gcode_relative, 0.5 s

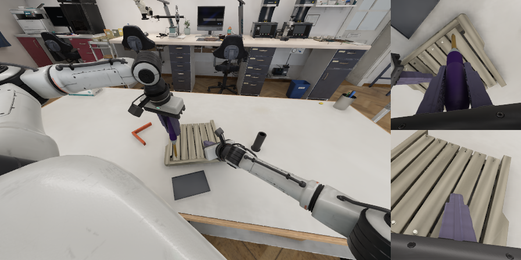R 524 289 804, 40 71 -58, 87 -49 0, 0. L 381 358 956, 23 6 -97, -27 96 -1, 30. Base. Head 38 42. Camera 134 51 1307, 58 46 -67, 62 -78 0

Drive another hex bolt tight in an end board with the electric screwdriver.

T1 G91 G1 X0.0 Y0.0 Z0.0 A0.0 B0.0 C0.0 S1.1
T2 G91 G1 X-0.7 Y-0.2 Z-8.9 A0.0 B0.0 C0.0 S19.9
